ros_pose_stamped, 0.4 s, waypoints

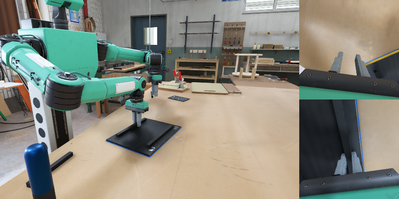R 483 37 23, -1 0 -100, -99 10 1, 14. L 464 292 121, 0 0 -100, 71 -70 0, 32. Base. Camera 913 -687 391, -43 86 -28, 90 44 0
right_pose: {position: {x: 0.4830, y: 0.0368, z: 0.0226}, orientation: {x: 0.671, y: -0.742, z: -0.003, w: 0.003}}
right_gripper: {position: 0.0138}
left_pose: {position: {x: 0.4642, y: 0.2918, z: 0.1205}, orientation: {x: 0.923, y: 0.384, z: 0.000, w: 0.000}}
left_gripper: {position: 0.0318}
base: {forward: 0.0000, left: 0.0000, turn_left: 0.000}

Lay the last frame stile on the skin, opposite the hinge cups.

right_pose: {position: {x: 0.4825, y: 0.0391, z: 0.0218}, orientation: {x: 0.671, y: -0.742, z: -0.003, w: 0.001}}
right_gripper: {position: 0.0000}
left_pose: {position: {x: 0.4643, y: 0.2919, z: 0.1204}, orientation: {x: 0.923, y: 0.384, z: 0.000, w: 0.000}}
base: {forward: 0.0002, left: 0.0003, turn_left: 0.000}
